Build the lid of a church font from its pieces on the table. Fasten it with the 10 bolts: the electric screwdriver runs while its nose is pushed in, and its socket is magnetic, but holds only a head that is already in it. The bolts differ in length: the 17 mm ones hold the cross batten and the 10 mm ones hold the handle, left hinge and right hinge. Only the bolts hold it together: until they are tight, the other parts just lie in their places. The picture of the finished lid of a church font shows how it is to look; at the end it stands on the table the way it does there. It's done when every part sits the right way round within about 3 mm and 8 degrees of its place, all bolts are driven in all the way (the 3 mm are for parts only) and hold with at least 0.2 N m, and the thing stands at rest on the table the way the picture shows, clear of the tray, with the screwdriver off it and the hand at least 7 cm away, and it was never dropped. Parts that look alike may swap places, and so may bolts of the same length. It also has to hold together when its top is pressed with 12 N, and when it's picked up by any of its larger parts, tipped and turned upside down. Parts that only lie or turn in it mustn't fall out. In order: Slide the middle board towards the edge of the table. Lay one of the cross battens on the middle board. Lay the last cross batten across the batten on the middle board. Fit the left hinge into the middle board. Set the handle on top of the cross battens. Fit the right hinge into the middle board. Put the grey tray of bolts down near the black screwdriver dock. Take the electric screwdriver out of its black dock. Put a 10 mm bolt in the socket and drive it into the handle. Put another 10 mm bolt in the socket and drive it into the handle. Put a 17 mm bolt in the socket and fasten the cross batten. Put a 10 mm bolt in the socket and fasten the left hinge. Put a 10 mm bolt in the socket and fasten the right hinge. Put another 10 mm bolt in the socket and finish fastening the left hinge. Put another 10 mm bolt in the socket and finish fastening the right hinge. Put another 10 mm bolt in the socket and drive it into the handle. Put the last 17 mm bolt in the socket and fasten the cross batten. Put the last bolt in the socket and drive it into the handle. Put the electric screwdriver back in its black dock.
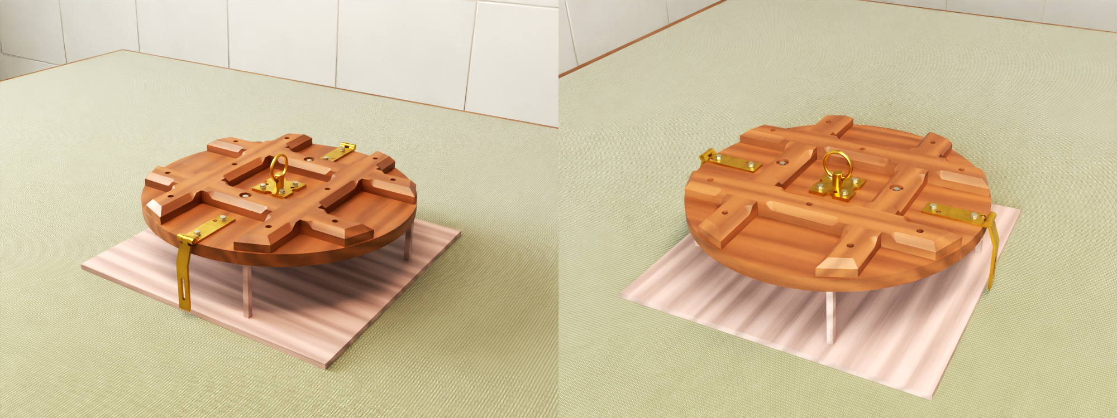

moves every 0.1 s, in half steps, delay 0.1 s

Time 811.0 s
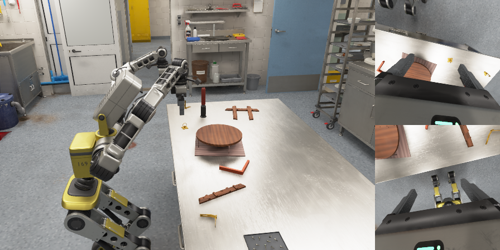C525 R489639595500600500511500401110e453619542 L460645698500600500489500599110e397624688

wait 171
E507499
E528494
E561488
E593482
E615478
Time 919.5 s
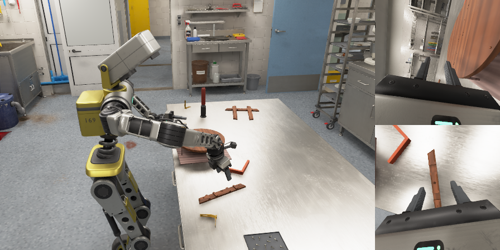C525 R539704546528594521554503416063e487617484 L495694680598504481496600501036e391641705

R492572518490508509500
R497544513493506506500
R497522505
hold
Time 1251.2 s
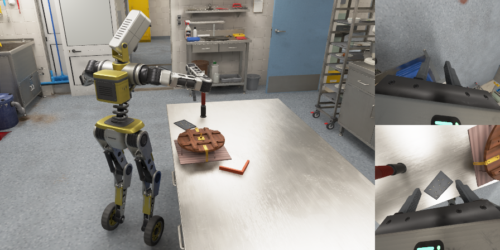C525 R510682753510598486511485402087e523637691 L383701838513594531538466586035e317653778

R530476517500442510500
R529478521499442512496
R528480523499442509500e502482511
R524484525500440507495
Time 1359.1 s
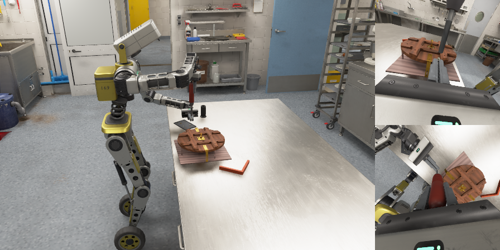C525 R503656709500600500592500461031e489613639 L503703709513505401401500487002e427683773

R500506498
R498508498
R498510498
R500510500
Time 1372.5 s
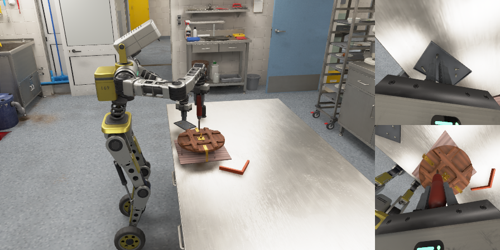C525 R514664674500600500592500461031e486620608 L489726758500600500586500449008e430661798

R500506502 L498520500
R500506502 L498518500
R500506502 L500512500
R500506502 L500508500
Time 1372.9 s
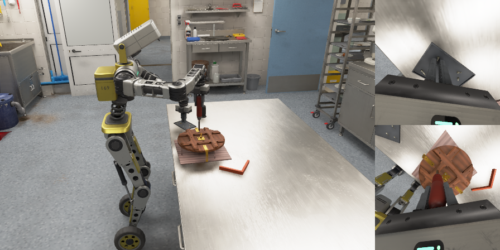C525 R514666674500600500592500461031e486620608 L489730758500600500586500449008e429662798

R500506500e500496500 L500506502
R500504500
R500504500 L502502502500500500492
R500506500
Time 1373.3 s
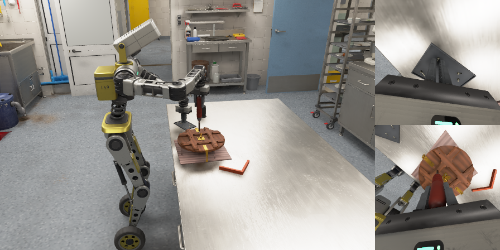C525 R514667674500600500592500461031e486620608 L489730758500600500586500449004e429662797

R500502500
hold
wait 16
L500498500
L500490500
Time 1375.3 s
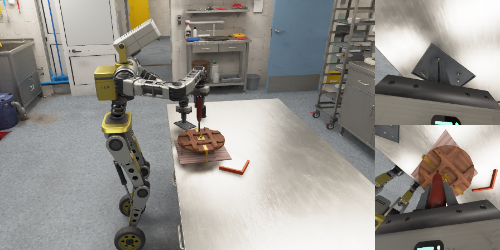C525 R514668674500600500592500461031e486621608 L489730759500600500586500449002e429662797

L498472498498504500500
R500498500 L499454494494508497500
R500502500 L503452480487524494500
R500506500 L510462467477544490500
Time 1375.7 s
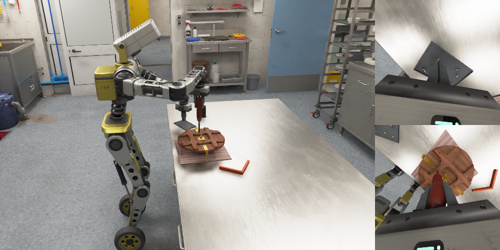C525 R514668674500600500592500461031e486621608 L489724757502600497584497445002e429659800

R500508500 L514474454468560486500
R500514498 L515482448462566483500
R500514498 L516486446461568477500
R500512498 L516486446461568469500
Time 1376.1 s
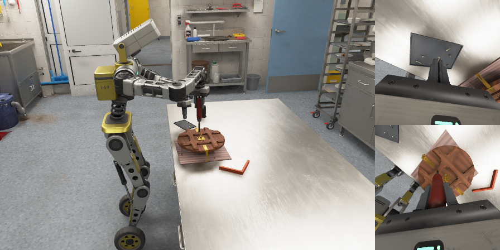C525 R514669674500600500592500461031e485621608 L491719749505597475556476421002e428658801

L515484448462566463500
L515484448465564459500
L515482448466562453500
L515482448464558449500e493532483
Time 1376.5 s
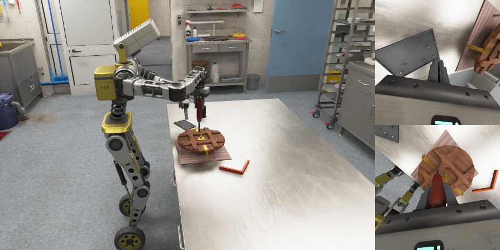C525 R514669674500600501592500461031e485621608 L495715737509584446504445416002e426660800

L515480450465554445500
R500510498 L515480450466548441500
L515480452466544437500
R500512498 L515482452467542433500
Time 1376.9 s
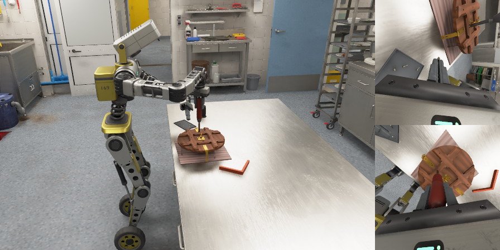C525 R514669674500600501592500461031e485622608 L498710725513558420444438446002e425669794

L517480452468536429500
L515478452468528427500
R500512498 L514478454468522427500
L512480457471520432500
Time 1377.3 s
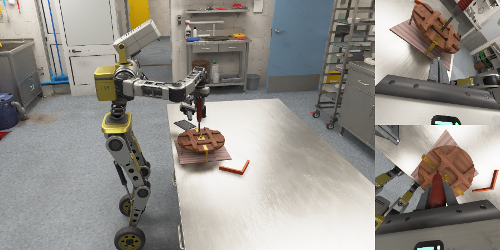C525 R514669674500600501592500461031e485622608 L501706716514534407411463473002e425675786

L510486467477514447500
L506492479486510465500
L504496491493506483500
hold
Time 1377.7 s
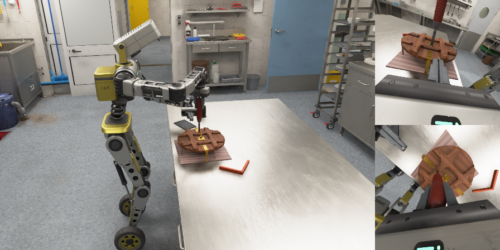C525 R514669674500600501592500461031e485622608 L503703709512512401401497487002e427681776

R500514498
hold
hold
hold
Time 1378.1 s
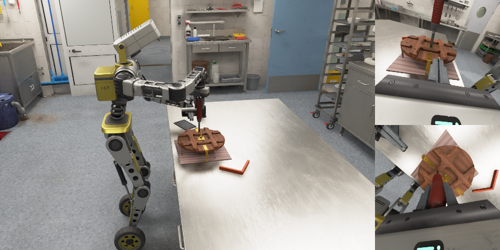C525 R514669674500600501592500461031e485622608 L503703709512510401401500488002e427681775

hold
hold
hold
R500516498
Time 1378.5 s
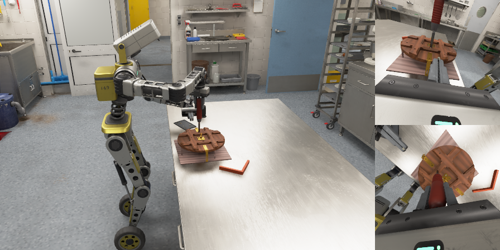C525 R514669674500600501592500461031e485622608 L503703709512510401401500488002e428681775

hold
hold
hold
hold
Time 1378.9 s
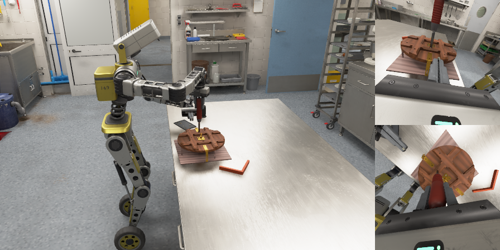C525 R514669674500600501592500461031e485622608 L503703709512510401401500488002e428681775

hold
hold
hold
hold
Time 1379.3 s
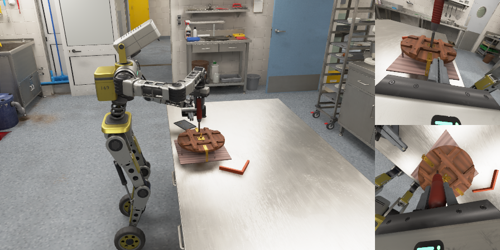C525 R514669674500600501592500461031e485622608 L503703709512510401401500488002e428681775

hold
hold
R500518498
hold
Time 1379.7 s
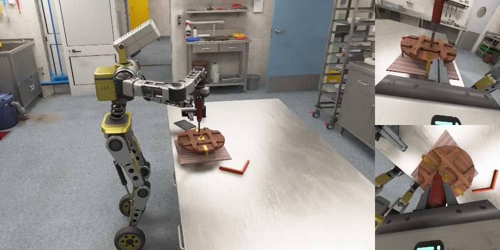C525 R514669674500600501592500461031e485622608 L503703709512510401401500488002e428681775

hold
hold
hold
hold
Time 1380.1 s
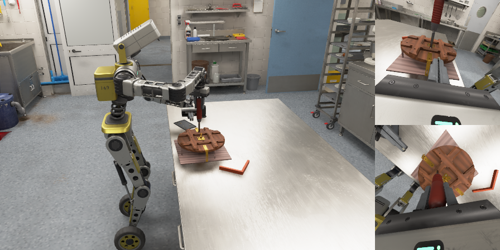C525 R514669674500600501592500461031e485622608 L503703709512510401401500488002e428681775

hold
hold
hold
hold
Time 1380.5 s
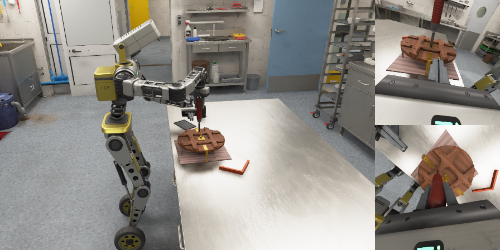C525 R514669674500600501592500461031e485622608 L503703709512510401401500488002e428681775

hold
R500520498
hold
hold
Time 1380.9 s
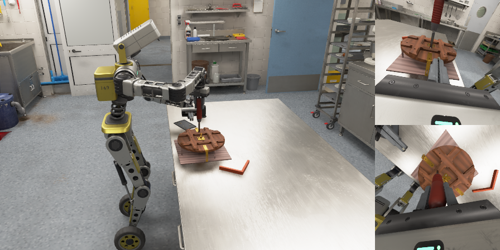C525 R514669674500600501592500461031e485622608 L503703709512510401401500488002e428681775

hold
hold
hold
hold
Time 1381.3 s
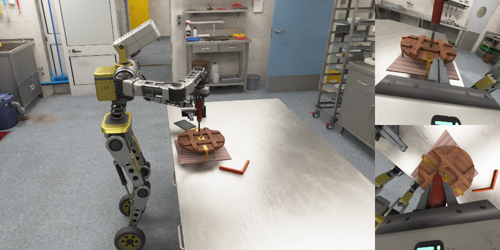C525 R514669674500600501592500461031e485622608 L503703709512510401401500488002e428681775

hold
hold
hold
hold
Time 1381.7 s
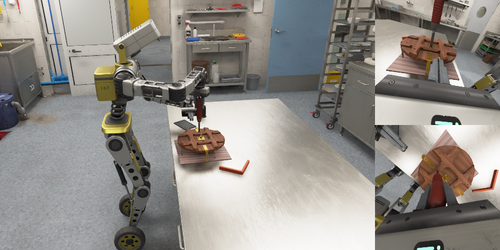C525 R514669674500600501592500461031e485622608 L503703709512510401401500488002e428681775

hold
hold
hold
hold
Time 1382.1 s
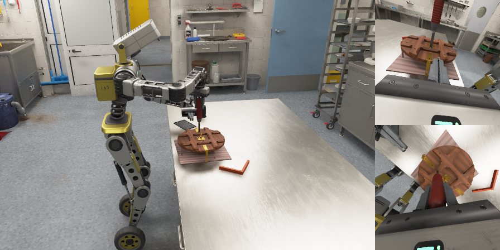C525 R514669674500600501592500461031e485622608 L503703709512510401401500488002e428681775

hold
hold
R502516498
R502512498
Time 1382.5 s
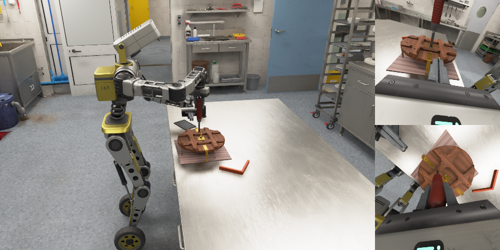C525 R514669674500600501592500461031e485622608 L503703709512510401401500488002e428681775

R500506498
R500500498
R501498496
R501498496
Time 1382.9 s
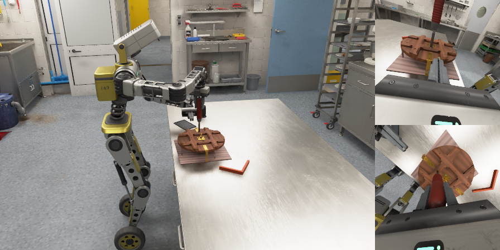C525 R514669674500600501592500461031e485622608 L503703709512510401401499488002e428681775

R498498498
hold
R500498500
hold
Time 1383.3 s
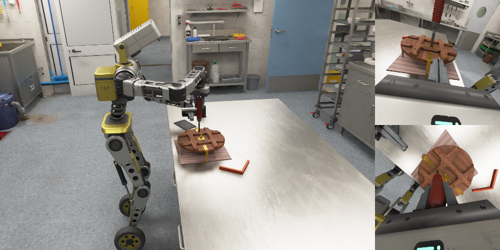C525 R514669674500600501592500461031e485621608 L503703709512510401401499488002e428681775

hold
hold
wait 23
R498498502
R498500502
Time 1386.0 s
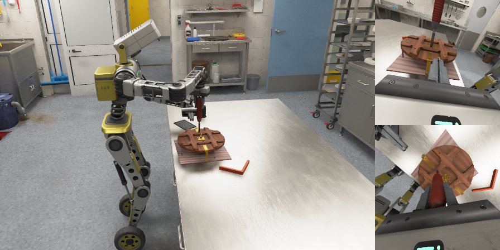C525 R514669674500600501592500461031e485621608 L503703709512510401401499488002e428681775

R500502502
R500506500
R500510500
R500512500
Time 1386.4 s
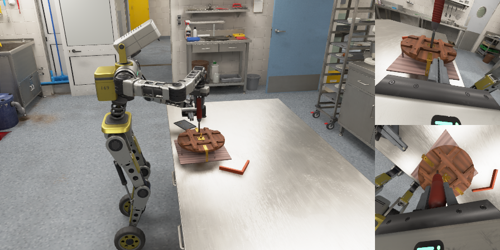C525 R514669674500600500592500461031e485622608 L503703709512510401401499488002e428681775

R500512502
hold
hold
hold
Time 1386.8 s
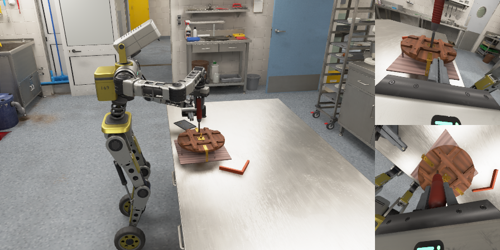C525 R514669674500600500592500461031e486622609 L503703709512510401401499488002e428681775

hold
R500510500 L500500500
hold
hold
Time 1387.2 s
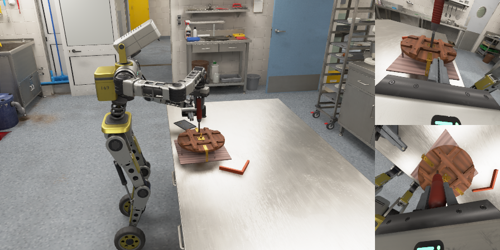C525 R514670674500600500592500461031e486622609 L503703709512510401401499488002e427681775

hold
hold
R500510500
hold
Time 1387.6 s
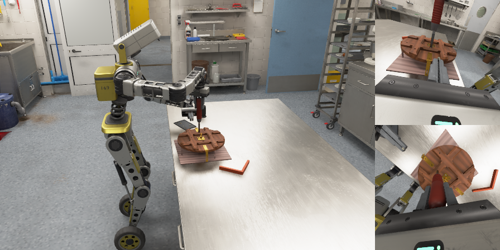C525 R514670674500600500592500461031e486622609 L503703709512510401401499488002e427681775

hold
R500510500
hold
hold
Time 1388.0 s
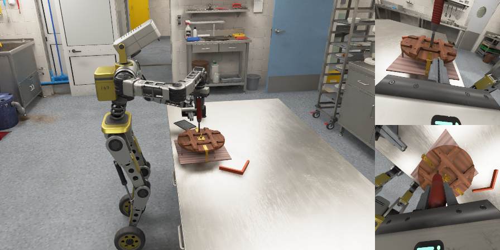C525 R514670674500600500592500461031e486622609 L503703709512510401401499488002e427681775

R500510500
hold
hold
R500510500
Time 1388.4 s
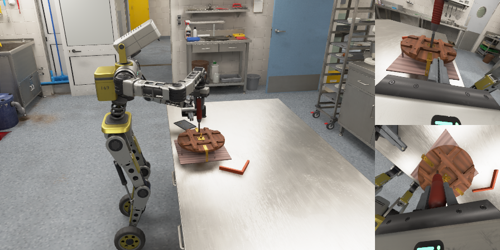C525 R514670674500600500592500461031e486622609 L503703709512510401401499488002e427681775

hold
hold
hold
R500510500
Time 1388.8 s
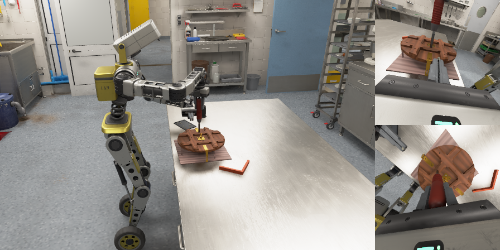C525 R514670674500600500592500461031e486622609 L503703709512510401401499488002e427681775

hold
R500510500
hold
R500510500
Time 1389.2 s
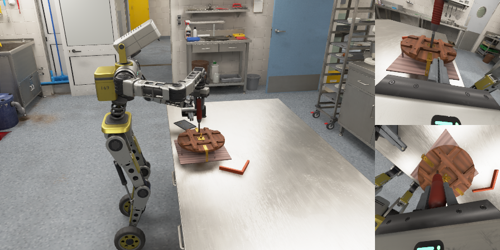C525 R514670674500600500592500461031e486622609 L503703709512510401401499488002e427681775

R500510498
hold
hold
R500510500
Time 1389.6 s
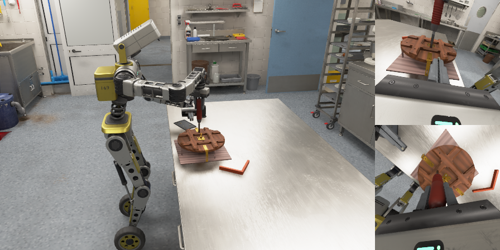C525 R514670674500600500592500461031e485622608 L503703709512510401401499488002e427681775

hold
hold
R500510500
hold
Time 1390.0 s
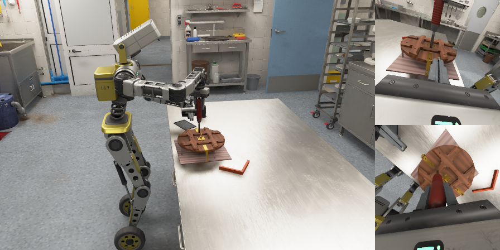C525 R514670674500600500592500461031e485622608 L503703709512510401401499488002e427681775

hold
R500510500
hold
R500510502
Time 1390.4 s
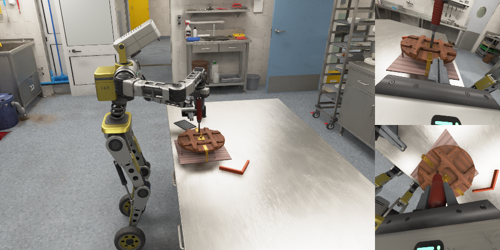C525 R514671674500600500592500461031e485622608 L503703709512510401401499488002e427681775

hold
R500510500
hold
hold
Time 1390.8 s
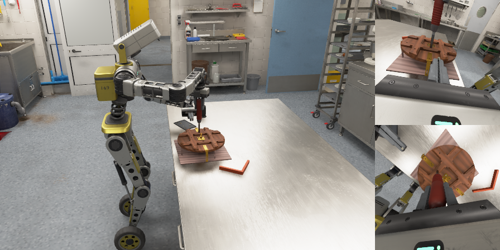C525 R514671674500600500592500461031e486622609 L503703709512510401401499488002e427681775

hold
hold
hold
R500510498
